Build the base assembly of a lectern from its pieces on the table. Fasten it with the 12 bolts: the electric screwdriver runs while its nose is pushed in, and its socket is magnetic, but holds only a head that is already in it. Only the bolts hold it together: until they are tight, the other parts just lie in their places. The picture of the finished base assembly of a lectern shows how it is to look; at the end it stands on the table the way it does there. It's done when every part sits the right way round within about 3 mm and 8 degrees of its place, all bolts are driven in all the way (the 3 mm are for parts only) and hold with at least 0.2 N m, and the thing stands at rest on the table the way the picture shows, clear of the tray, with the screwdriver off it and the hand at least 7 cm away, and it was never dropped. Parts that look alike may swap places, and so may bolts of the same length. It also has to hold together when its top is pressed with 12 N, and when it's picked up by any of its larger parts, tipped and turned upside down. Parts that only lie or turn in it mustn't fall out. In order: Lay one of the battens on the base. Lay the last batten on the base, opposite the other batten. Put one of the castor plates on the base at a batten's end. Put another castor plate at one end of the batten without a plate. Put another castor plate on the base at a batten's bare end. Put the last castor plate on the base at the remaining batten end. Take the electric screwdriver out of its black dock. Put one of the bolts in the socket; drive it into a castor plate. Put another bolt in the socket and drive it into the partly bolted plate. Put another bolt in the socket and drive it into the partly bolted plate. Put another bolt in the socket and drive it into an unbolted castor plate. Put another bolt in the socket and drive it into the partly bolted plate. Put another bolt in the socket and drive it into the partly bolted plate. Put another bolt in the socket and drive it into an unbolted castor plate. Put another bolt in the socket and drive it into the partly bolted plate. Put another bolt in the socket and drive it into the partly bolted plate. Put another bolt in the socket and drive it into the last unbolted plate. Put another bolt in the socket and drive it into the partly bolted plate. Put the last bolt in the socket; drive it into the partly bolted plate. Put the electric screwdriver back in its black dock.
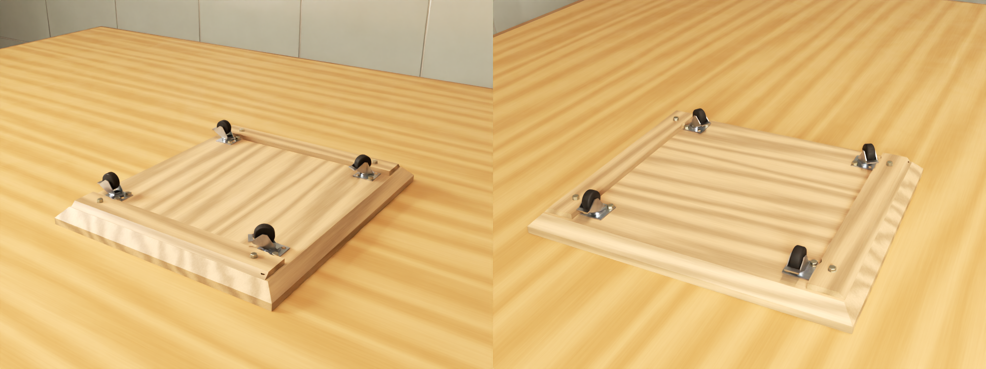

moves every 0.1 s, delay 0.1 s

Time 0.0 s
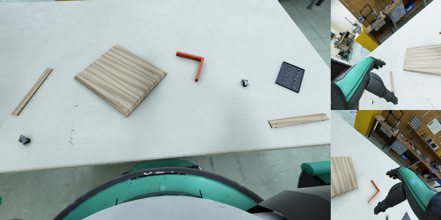C565 R513534342500600500492500600096t515488623i521606624m504606625r487607622l472604602e588526299 L402534309500600500508500400096t515512623i521394624m504394625r487393622l472396602e371540229 E495556

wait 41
E504499
E522494
E551487
E586478
E614470
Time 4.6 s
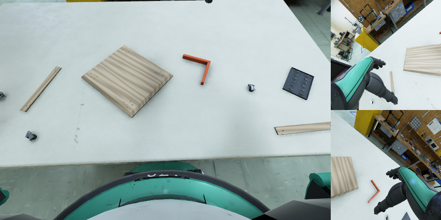C563 R526535339500600500504500600096t515488623i521606624m504606625r487607622l472604602e596527287 L412534320500600500496500400096t515512623i521394624m504394625r487393622l472396602e371540244 E502555

E632465
E635464
E624468
E598475
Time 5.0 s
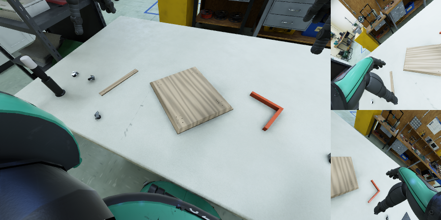C553 R578538306500600500555500583096t515488623i521606624m504606625r487607622l472604602e610530225 L470537349500600500445500417096t515512623i521394624m504394625r487393622l472396602e396543305 E534546

E563484
hold
hold
hold
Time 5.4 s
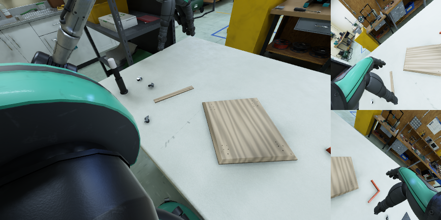C547 R596540280500600500576500565096t515488623i521606624m504606625r487607622l472604602e605532193 L504539351500600500424500435096t515512623i521394624m504394625r487393622l472396602e421545330 E550542

hold
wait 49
R499500500
R497502501500499502500
R495504501500498504500
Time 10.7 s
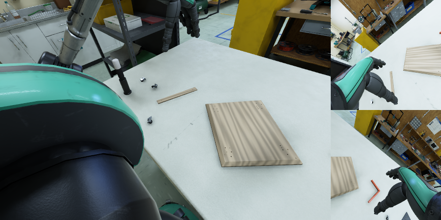C547 R596540279499600500576501565096t515488623i521606624m504606625r487607622l472604602e604532193 L505539351500600500423500436096t515512623i521394624m504394625r487393622l472396602e422545330 E550542

R492506502501497507500
R489507502501496509500e500504496
R486508502501495511500
R482509503502494513500e501506494
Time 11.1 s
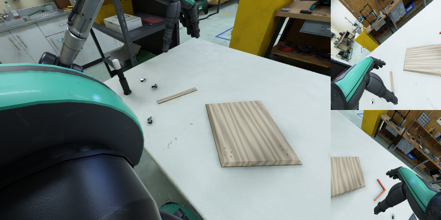C547 R591544280487599501572509569096t515488623i521606624m504606625r487607622l472604602e605535192 L505540351500600500423500436096t515512623i521394624m504394625r487393622l472396602e422546330 E550542

R479510503503493515500
R477509502503493518500e501508493 L500499500
R474506502503493520500
R471503501504494523500e499510493
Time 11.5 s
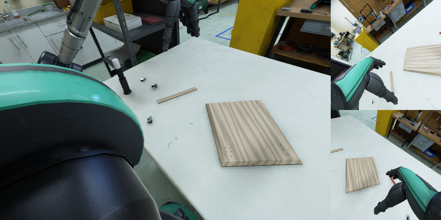C547 R579546281462592502560523577096t515488623i521606624m504606625r487607622l472604602e604537189 L505539351500600500423500436096t515512623i521394624m504394625r487393622l472396602e421545330 E550542

R468500500504494526500e499510491
R468496499504495528500e499511490
R469491499505496530500e499513490
R470483498505497533500e498513489
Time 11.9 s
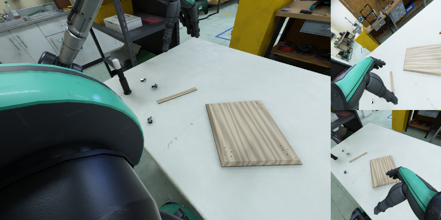C547 R564544281428569504541538583096t515488623i521606624m504606625r487607622l472604602e604543185 L505539351500600500423500436096t515512623i521394624m504394625r487393622l472396602e422545330 E550542

R473478497505498535500e498514488
R479471497505500537500e497514487
R486465497504501540500e497514487
R495460498504503542500e496513486
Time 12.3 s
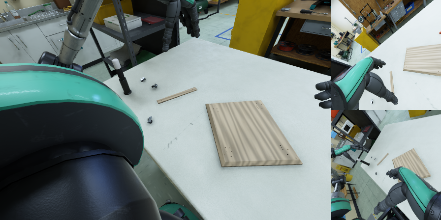C547 R554531280403522506516548586096t515488623i521606624m504606625r487607622l472604602e603548180 L505539351500600500423500436096t515512623i521394624m504394625r487393622l472396602e422545330 E550542

R505458499502505543500e496514485
R517457500501507544500e495513484
R529459501499509546500e494513484
R542463503497510547500e493512483
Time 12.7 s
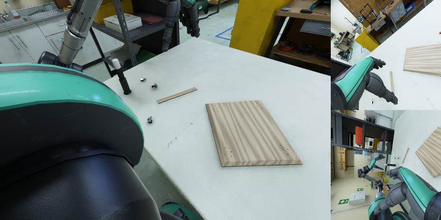C547 R560510281410459516493549587096t515488623i521606624m504606625r487607622l472604602e601554173 L505539351500600500423500436096t515512623i521394624m504394625r487393622l472396602e422545330 E550542

R552471504495510548500e493512483
R561482504493511549500e493511483
R566494504491510549500e492511482
R565506503489508550500e492509483
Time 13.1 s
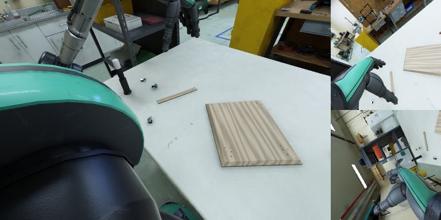C547 R587500283462414533472545585096t515488623i521606624m504606625r487607622l472604602e598558166 L505539351500600500423500436096t515512623i521394624m504394625r487393622l472396602e422545330 E550542

R560517503487505551500
R550530503485501551500e492509485
R539538503485497551500
R525545504485493552500e492505486
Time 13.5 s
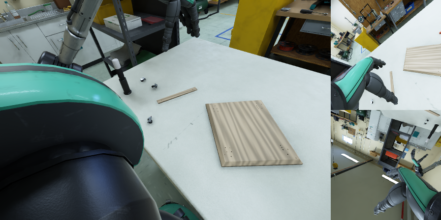C547 R612511285529420552444530577096t515488623i521606624m504606625r487607622l472604602e595561160 L505539351500600500423500436096t515512623i521394624m504394625r487393622l472396602e422545330 E550542

R509548504486490553500
R494549504486487553500
R482549504486485552500
R471548502486484552500
